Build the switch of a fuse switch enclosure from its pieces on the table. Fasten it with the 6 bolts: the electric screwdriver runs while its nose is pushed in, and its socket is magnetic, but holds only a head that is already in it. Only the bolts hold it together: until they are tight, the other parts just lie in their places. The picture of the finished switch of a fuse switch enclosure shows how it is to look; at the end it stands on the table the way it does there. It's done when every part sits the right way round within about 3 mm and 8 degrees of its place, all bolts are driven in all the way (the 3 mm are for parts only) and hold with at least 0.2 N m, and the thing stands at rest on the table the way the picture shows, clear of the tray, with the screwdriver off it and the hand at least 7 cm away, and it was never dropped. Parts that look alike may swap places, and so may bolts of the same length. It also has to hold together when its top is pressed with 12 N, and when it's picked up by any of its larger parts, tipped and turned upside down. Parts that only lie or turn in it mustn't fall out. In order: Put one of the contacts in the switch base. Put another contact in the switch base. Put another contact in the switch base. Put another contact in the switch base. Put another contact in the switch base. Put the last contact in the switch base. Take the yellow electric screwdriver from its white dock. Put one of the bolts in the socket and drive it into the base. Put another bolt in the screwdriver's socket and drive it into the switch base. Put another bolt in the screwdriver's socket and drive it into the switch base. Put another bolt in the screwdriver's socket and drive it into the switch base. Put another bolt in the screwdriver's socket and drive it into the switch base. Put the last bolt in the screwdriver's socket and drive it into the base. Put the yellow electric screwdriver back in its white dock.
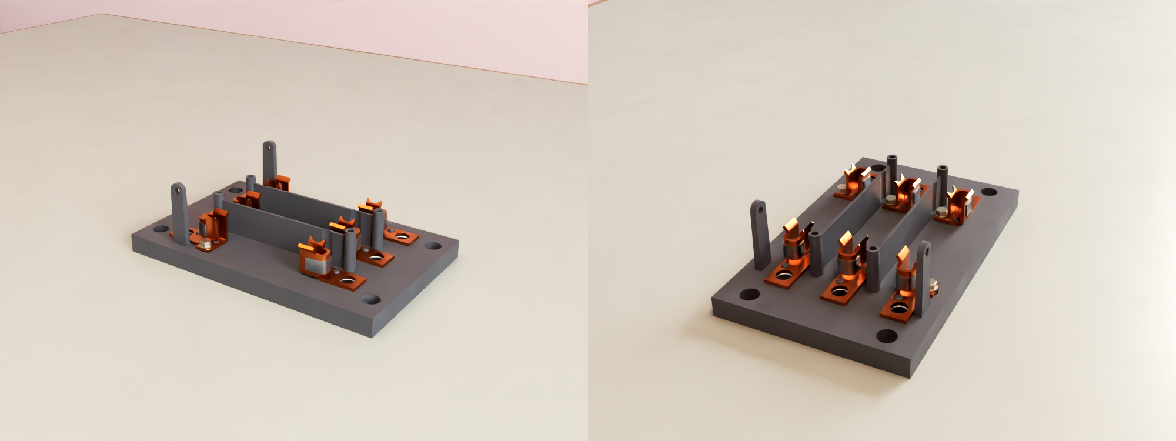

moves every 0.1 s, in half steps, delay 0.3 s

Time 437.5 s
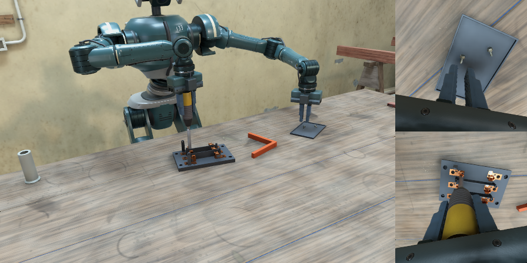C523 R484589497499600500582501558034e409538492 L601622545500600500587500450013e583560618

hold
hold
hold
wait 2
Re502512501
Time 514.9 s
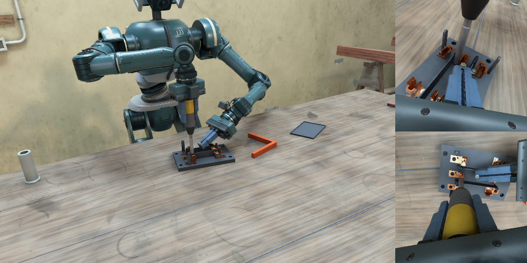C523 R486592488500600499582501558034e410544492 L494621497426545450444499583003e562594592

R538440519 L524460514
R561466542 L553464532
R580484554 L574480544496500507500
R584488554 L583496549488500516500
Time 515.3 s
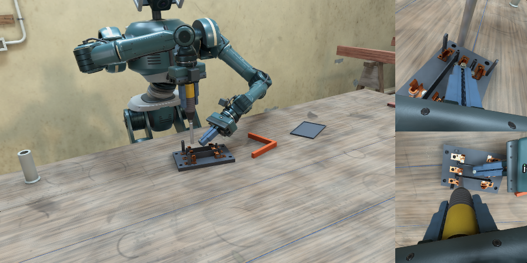C523 R488578489499600500582501558034e413538492 L495617497426545450444499583003e563593592

R583488552 L583506552485500522500
R583488552 L585508553485498522500
R582492551 L574506544487498518500
R581494548 L557504532489500515500
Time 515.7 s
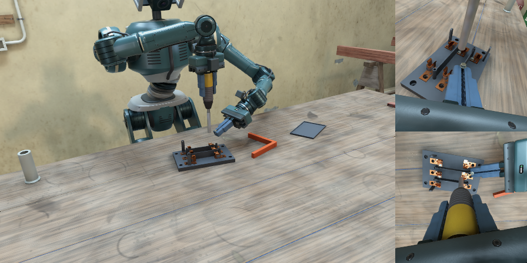C523 R505574499499600500582501558034e428534496 L511614507423538448444499583003e569591605

R569496541 L535502520492500509500
R550496533
R526496519
R509498508 L498500499
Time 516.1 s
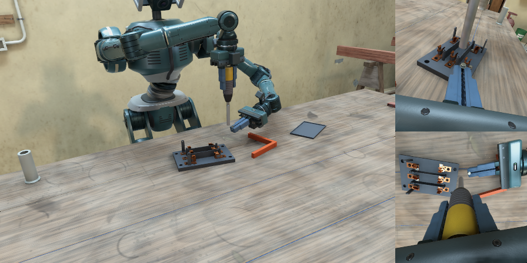C523 R522573510499600500582501558034e446532505 L525615515420523445443499582003e569593619

hold
R500498500
hold
hold
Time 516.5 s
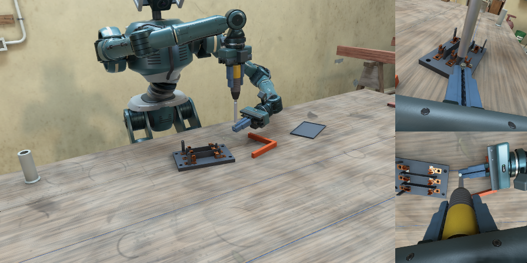C523 R528573514499600499582501558034e453531510 L526615516420522444443499582003e568593620

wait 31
R497502501
R494510503
R490516506
hold
hold
hold
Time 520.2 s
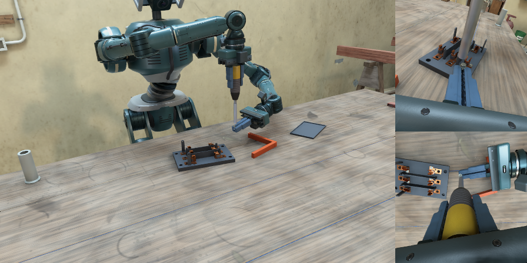C523 R527574514499600499582501558034e452532509 L526615516420522444443499582003e568593620

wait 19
R500500500
R500504500
R499508502
R499510502
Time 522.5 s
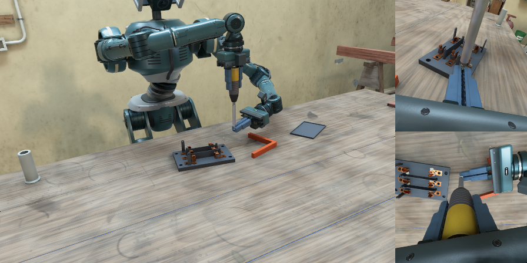C523 R526575514499600499582501558034e451533508 L526615516420522444443499582003e568593620

R499510502
R500512500 L500496500
R500510500
hold
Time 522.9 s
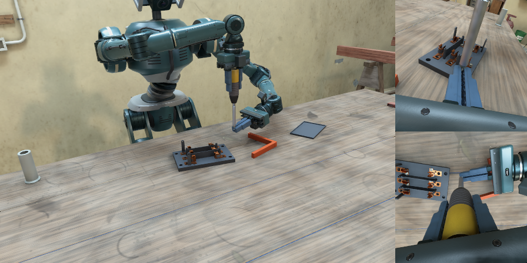C523 R526577515500600499582501558034e451534508 L526615516420522444443499582003e568593620

hold
hold
R499504502
R500498500
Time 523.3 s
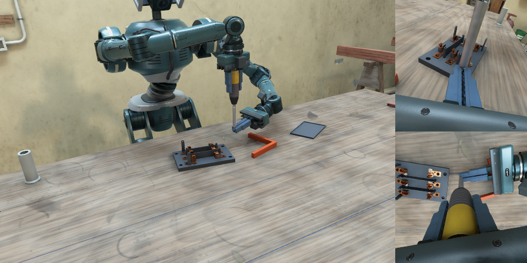C523 R526578515500600500582500558034e451534508 L526615516420523444443499582002e568593620

R500496500
hold
hold
hold
